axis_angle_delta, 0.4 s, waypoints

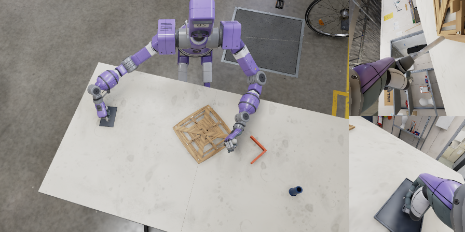R 434 -593 -3, -1 20 -98, 100 7 1, 0, tips 18 40 105, 19 53 107, 7 45 63, -10 43 56. L 735 197 154, 96 20 -22, -26 90 -34, 0, tips 35 -64 102, 20 -39 67, 5 -38 66, -10 -35 61. Base. Camera 1170 -88 1689, -40 -4 -92, -1 100 -3

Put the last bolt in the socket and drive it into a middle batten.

right position: 0.0 0.4 0.4; rotation: 0.76 0.65 0.09 0.1; gripper: 0.0; thumb: 0.0 0.2 -0.1; index: 0.0 -0.2 -0.1; middle: 0.0 -0.1 0.1; ring: 0.0 0.0 0.0
left position: 0.0 -0.2 0.4; rotation: -0.15 0.93 -0.34 0.1; thumb: -0.1 0.0 0.0; index: 0.1 -0.8 -0.8; middle: 0.0 -0.8 -0.6; ring: 0.0 -0.8 -0.6
base: 0.0 0.0 0.0
